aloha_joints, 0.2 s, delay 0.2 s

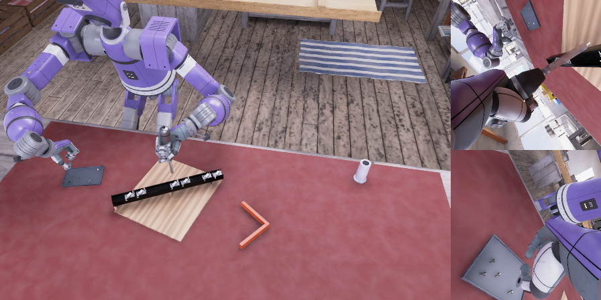R joints 105 19 -79 62 108 -109 -155, 501 -61 73, -4 38 -92, -97 -23 -5, 5, tips 18 33 106, 18 61 108, 6 44 74, -10 40 66. L joints 26 45 22 116 92 -51 -126, 538 325 207, 98 2 -18, 0 99 13, 0, tips 36 -65 102, 20 -36 70, 5 -35 70, -9 -31 65. Torso joints 358. Base. Camera 1317 710 1082, -70 -15 -70, -21 98 -1
[0.456, 0.793, 0.390, 2.033, 1.613, -0.890, -2.194, 0.00, 0.036, -0.065, 0.102, 0.020, -0.036, 0.070, 0.005, -0.035, 0.070, -0.009, -0.031, 0.065, 1.841, 0.333, -1.377, 1.076, 1.892, -1.897, -2.698, 0.05, 0.018, 0.033, 0.106, 0.018, 0.061, 0.108, 0.006, 0.044, 0.074, -0.010, 0.040, 0.066, 0.358, 0.000, 0.000, 0.000]

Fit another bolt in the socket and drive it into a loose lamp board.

[0.445, 0.791, 0.410, 2.008, 1.633, -0.902, -2.219, 0.00, 0.034, -0.071, 0.099, 0.022, -0.044, 0.056, 0.006, -0.042, 0.056, -0.011, -0.042, 0.053, 1.982, 0.201, -1.714, 1.106, 1.762, -1.891, -2.848, 0.05, 0.018, 0.032, 0.106, 0.018, 0.060, 0.108, 0.006, 0.044, 0.074, -0.010, 0.041, 0.065, 0.357, 0.000, 0.000, 0.000]
